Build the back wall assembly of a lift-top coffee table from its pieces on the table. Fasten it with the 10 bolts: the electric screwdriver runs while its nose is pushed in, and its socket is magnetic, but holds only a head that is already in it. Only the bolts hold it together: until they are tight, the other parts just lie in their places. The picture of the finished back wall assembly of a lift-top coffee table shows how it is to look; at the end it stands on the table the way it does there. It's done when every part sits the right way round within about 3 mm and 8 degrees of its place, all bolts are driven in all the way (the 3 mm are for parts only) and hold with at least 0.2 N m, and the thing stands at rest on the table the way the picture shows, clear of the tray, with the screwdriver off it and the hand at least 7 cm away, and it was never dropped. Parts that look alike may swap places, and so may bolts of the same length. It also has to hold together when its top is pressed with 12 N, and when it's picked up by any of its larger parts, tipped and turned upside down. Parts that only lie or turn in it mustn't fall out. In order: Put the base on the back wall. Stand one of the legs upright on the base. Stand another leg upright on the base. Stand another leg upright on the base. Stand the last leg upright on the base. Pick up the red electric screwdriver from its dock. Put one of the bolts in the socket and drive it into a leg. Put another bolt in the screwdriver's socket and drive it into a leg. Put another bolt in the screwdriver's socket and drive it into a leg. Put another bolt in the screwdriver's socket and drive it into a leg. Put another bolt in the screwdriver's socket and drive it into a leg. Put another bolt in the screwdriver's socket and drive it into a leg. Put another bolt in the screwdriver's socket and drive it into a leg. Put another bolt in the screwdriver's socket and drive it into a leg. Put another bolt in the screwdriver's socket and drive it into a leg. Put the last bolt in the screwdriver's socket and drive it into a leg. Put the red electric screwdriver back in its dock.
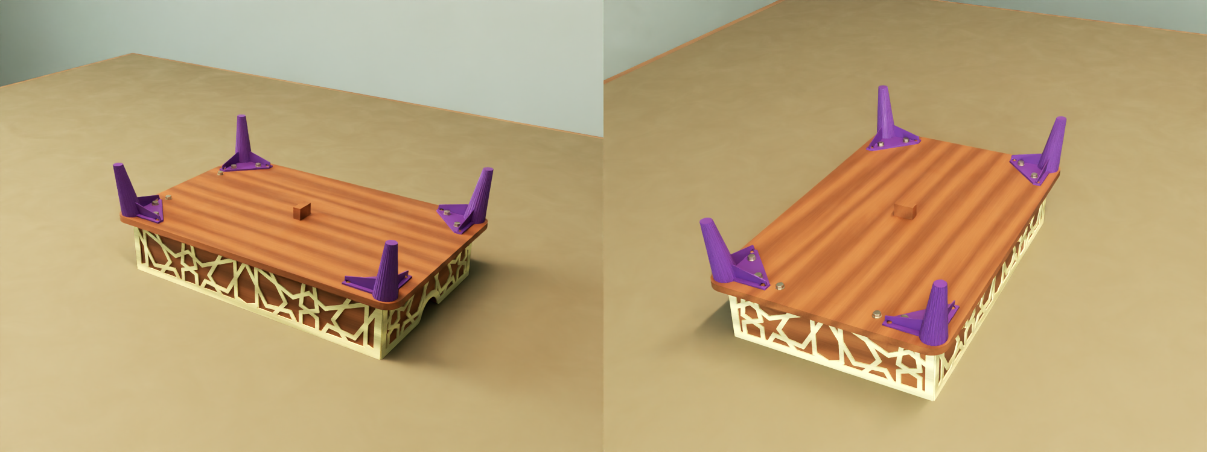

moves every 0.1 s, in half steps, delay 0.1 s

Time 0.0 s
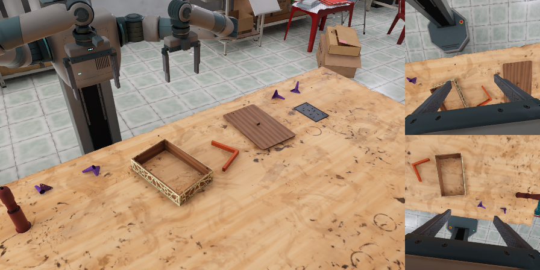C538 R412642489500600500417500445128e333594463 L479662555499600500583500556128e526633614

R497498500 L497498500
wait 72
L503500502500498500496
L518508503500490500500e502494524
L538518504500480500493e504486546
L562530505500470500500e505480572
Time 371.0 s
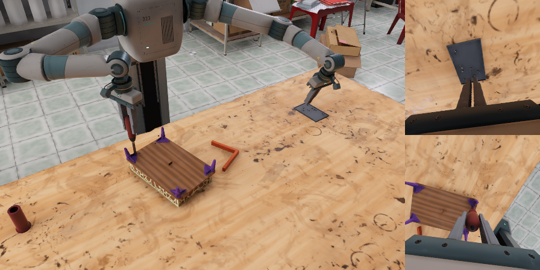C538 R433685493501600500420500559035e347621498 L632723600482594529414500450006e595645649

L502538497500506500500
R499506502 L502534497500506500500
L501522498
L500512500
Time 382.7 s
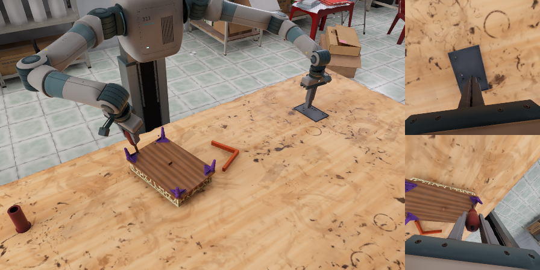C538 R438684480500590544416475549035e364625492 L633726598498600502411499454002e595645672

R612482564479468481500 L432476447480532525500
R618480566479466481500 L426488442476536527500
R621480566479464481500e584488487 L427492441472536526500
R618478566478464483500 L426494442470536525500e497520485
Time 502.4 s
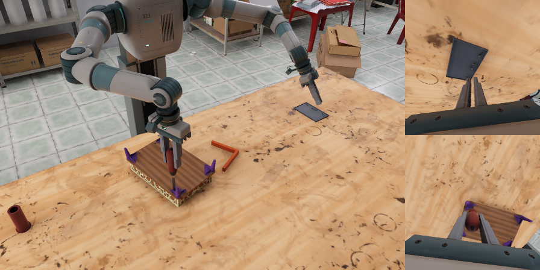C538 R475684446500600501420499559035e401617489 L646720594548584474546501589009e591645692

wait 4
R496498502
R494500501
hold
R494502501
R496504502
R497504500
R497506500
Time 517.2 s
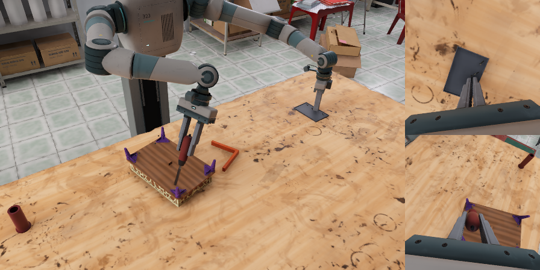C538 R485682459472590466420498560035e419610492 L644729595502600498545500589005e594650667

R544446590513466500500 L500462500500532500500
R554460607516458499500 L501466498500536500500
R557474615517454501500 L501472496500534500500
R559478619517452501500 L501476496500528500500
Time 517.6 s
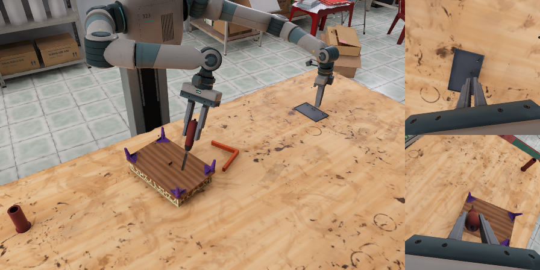C538 R491673470477592467412495547035e421605493 L644724595502600497557501582008e595647667

R559478619516450499500 L498484499501518498500
R559476619514450498500 L497490500
R557474615515450497500
R556474617514450498500 L497496500500502500500
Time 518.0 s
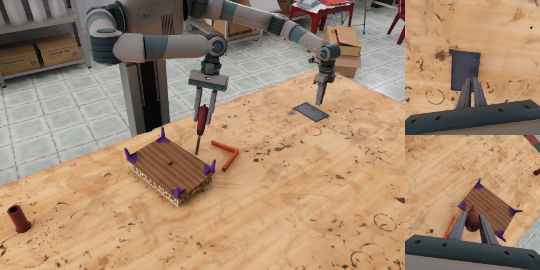C538 R500670487486594470403492523035e426603495 L645721594502600497567500574008e595646667

R557474615512448497500
R558474618511448496500
R559476619509448495500
R561476621509448495500
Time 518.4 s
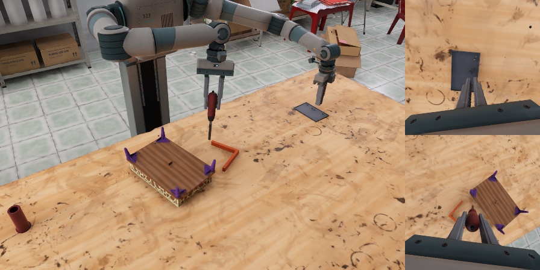C538 R510667505494596474400493495035e432602497 L645721594502600497567500574008e595646667

R561476621508448496500
R559476619506448495500
R552490609504452495500
R545506596502456494500
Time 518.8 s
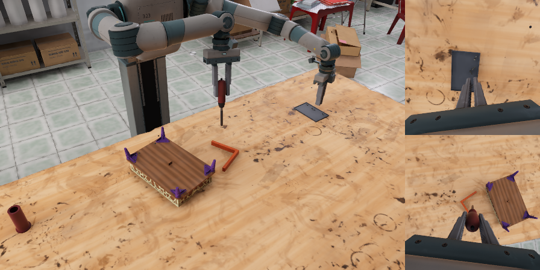C538 R519664523503597478405496468035e440600501 L645721594502600497567500574008e595646667

R531530567502462494500
R520542543504468495500
R508538522502478497500
hold
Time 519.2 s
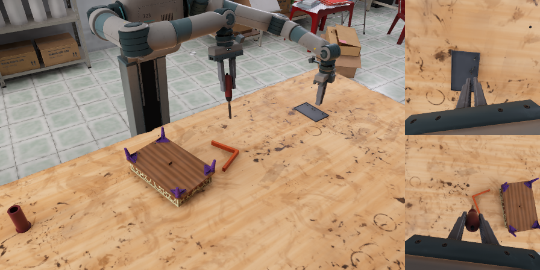C538 R526667535510598480414499449035e446603504 L645721594502600497567500574008e595646667

hold
hold
hold
hold
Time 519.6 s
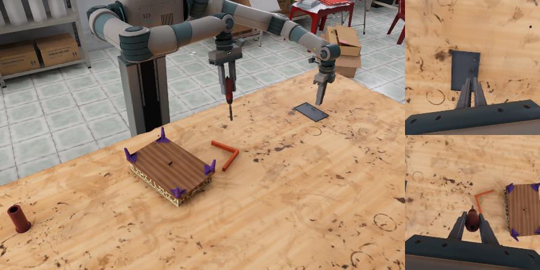C538 R526670536512598482417500444035e446605504 L645721594502600497567500574008e595646667

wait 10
L496500502498498499500
L496512502498494499500
L495524504500490500500
L495534504500488500500
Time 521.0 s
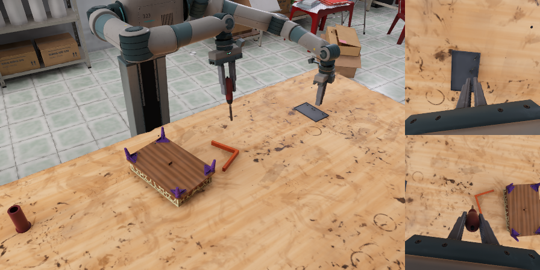C538 R526670536512598482417500444035e446605504 L645722594503600497566501575008e595646667

L494538505500486500500
L494538505500486500500
L494532505500488500500
L495522504
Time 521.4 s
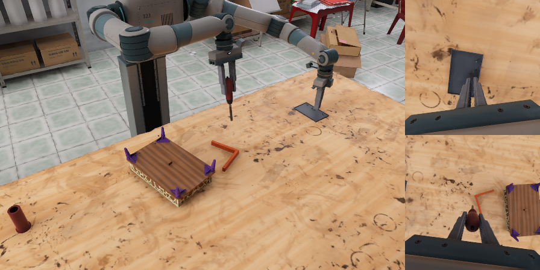C538 R526670536512598482417500444035e446605504 L644728595502600497561501579008e594648667

hold
hold
hold
hold
hold
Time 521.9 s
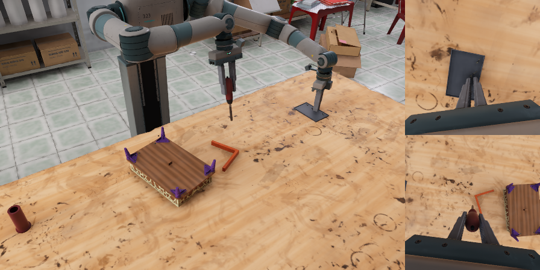C538 R526670536512598482417500444035e446605504 L644730595502600497559501581008e594650667

hold
L497498500
L497502500
L497504500
L497506500
L497496500
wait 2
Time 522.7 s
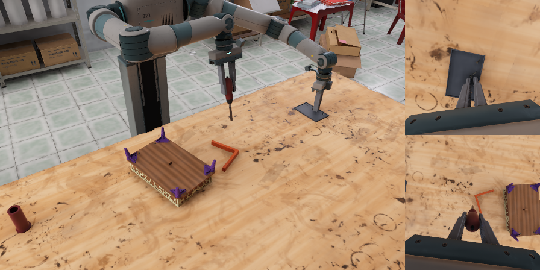C538 R526670536512598482417500444035e446605504 L644731595503600498559501581008e594650666

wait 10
L499492502
L497476500498500496500
L498462499496498492500
L501456498488498483500
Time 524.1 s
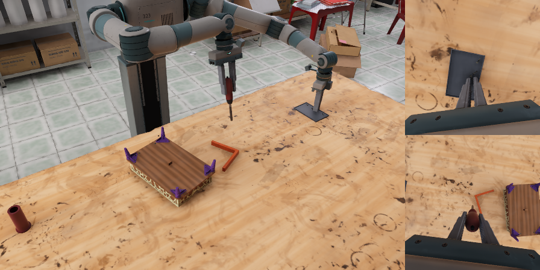C538 R526670536512598482417500444035e446605504 L644730595503600497559501581008e594650667

L503458500481500475500
L501462498476500469500
L501466498476500469500
L500470497478500470500
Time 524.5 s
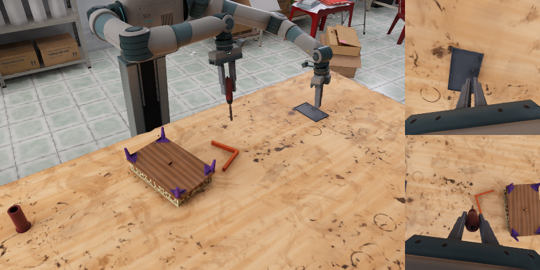C538 R526670536512598482417500444035e446605504 L645724595514599490558500581008e594647676

L498476499483500477500
hold
hold
hold
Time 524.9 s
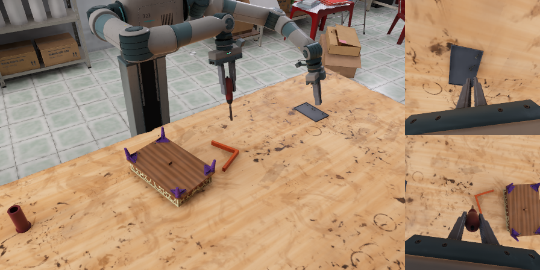C538 R526670536512598482417500444035e446605504 L645721595527594481558500581008e593644685

hold
L497496500
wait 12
L496506502498502499500
L494516501498506499500
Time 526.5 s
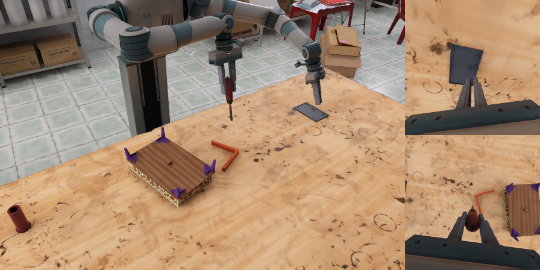C538 R526670536512598482417500444035e446605504 L645721594528594480558500581008e593644686

L493528502500508500500
L492534501500510500500
L490536500500510500500
L490536500500510500500
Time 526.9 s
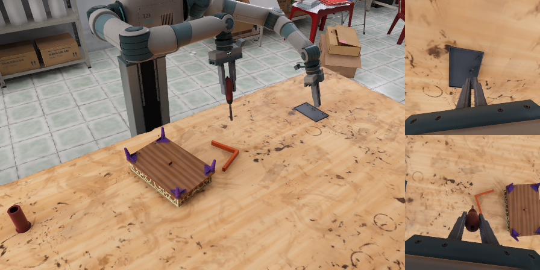C538 R526670536512598482417500444035e446605504 L644725594527594479562500579008e592645686

L491528498500508500500
hold
L496506499
hold
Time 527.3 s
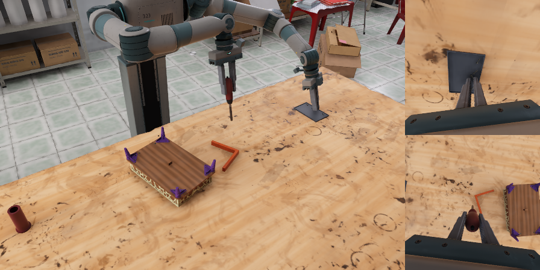C538 R526670536512598482417500444035e446605504 L643729594526594478565500576008e592647686

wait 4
L499498502
L499500502
L499502502
L498504503
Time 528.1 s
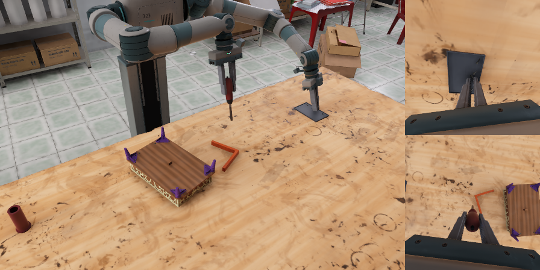C538 R526670536512598482417500444035e446605504 L644730594526594477565500576008e592647686

L498504503
L498506503
hold
L497496500
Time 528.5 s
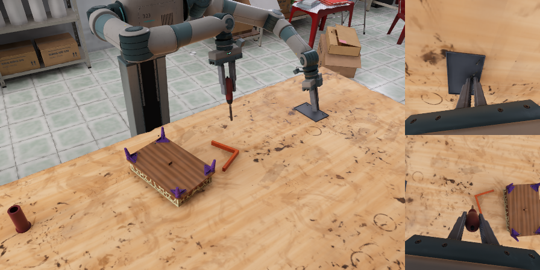C538 R526670536512598482417500444035e446605504 L644731595526594477565500576008e592647686

hold
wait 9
L499496502
L499496502498500499503
L499496502498500499503
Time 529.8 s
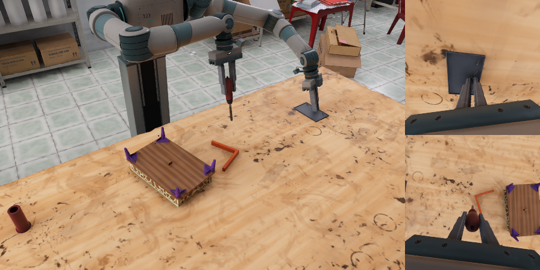C538 R526670536512598482417500444035e446605504 L644731594526594478565500576008e592647686

L498496503500500500497
hold
hold
hold
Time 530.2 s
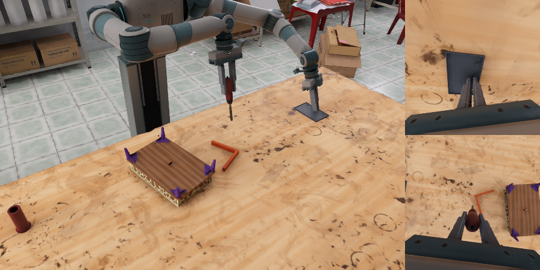C538 R526670536512598482417500444035e446605504 L644731595526594477565501576005e592647686

hold
L497496500502500501500
L496496502504500505500
L495498504508500509500
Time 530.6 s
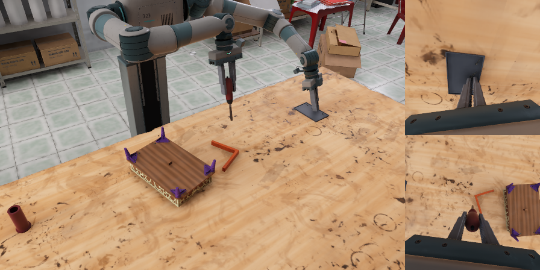C538 R526670536512598482417500444035e446605504 L644731595526594478565501576005e592647686

L492498504511500511500
L491498505513500513500
L491498505512500514500
L492498504513500515500
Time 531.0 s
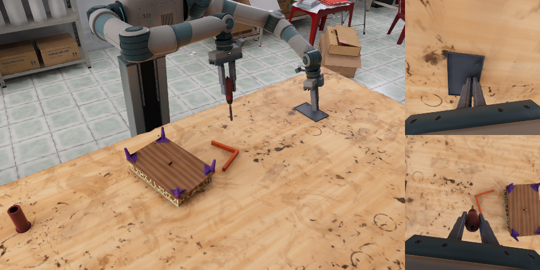C538 R526670536512598482417500444035e446605504 L643731595521596482565500576005e592648683

L496500502517500518500
L498500499518500522500
L501500496520500523500
L500498497517500521500
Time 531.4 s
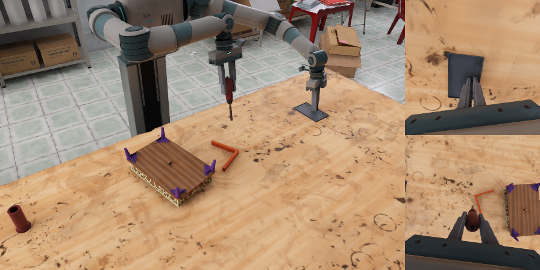C538 R526670536512598482417500444035e446605504 L643731596512599489565500576005e593649676

hold
hold
hold
L497496500
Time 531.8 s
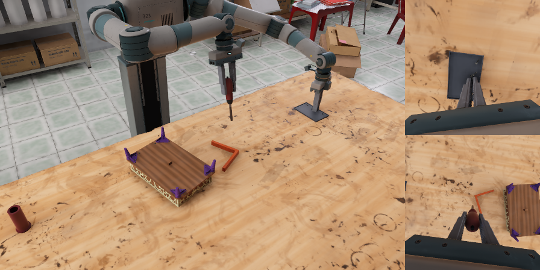C538 R526670536512598482417500444035e446605504 L643731595503600497565501576005e594650668

hold
hold
hold
L497500500
L497502500
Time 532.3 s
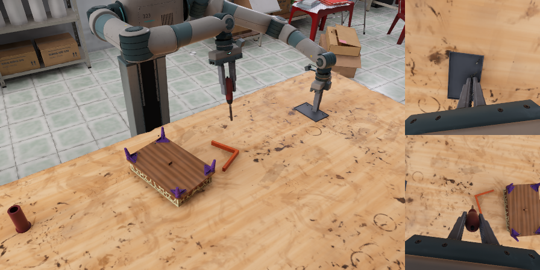C538 R526670536512598482417500444035e446605504 L643731595503600497565501576005e594650667

L497504500
L499504502
L497498500
hold
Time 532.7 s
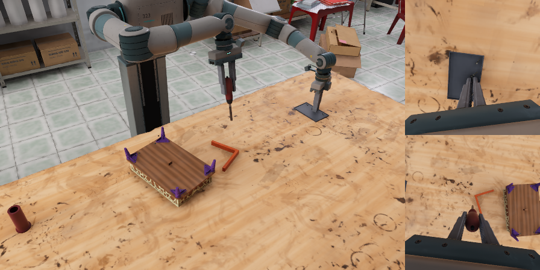C538 R526670536512598482417500444035e446605504 L643732595503600497565501576005e594650667

hold
hold
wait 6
L499496502500500500495
hold
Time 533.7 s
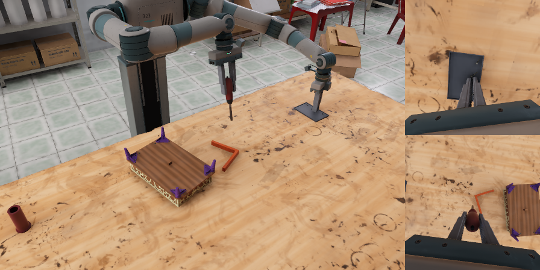C538 R526670536512598482417500444035e446605504 L643732595503600497565501576006e594650667

hold
hold
hold
hold
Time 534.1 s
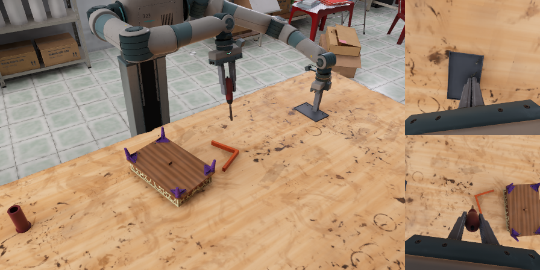C538 R526670536512598482417500444035e446605504 L643732595502600497565501576001e594650667

hold
hold
hold
hold
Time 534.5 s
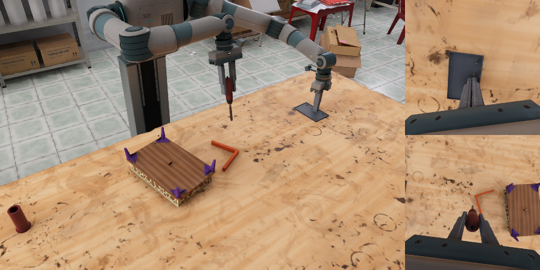C538 R526670536512598482417500444035e446605504 L643732595502600497565501576001e594650667

hold
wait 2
R508500509 L497482500
R527504521 L496456499
R536518525 L480438490498496503500
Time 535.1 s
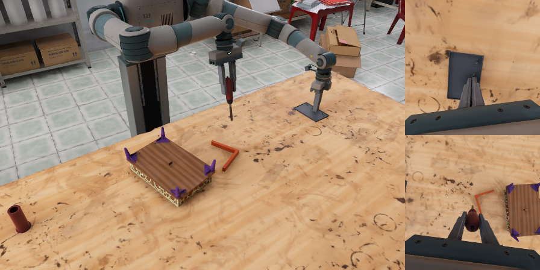C538 R527670536512598482417500444035e446605504 L643731595503600497565501576002e594650667

R533534526 L459434478493488512500
R521536516 L434448464488480521500
R508526509 L419466455485472529500
L410480450484468533500
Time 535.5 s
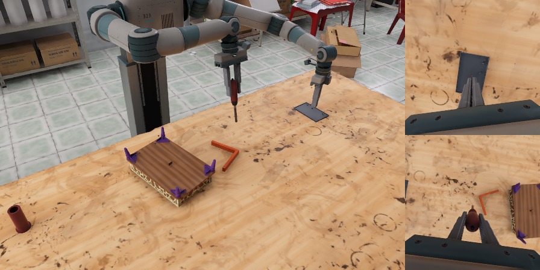C538 R532675540512598481417499444035e451608507 L638722592497600493560507580002e595647669

R499502502 L405490449485466536500
L405494449485466539500
L406492448487466540500
L405490446488466541500
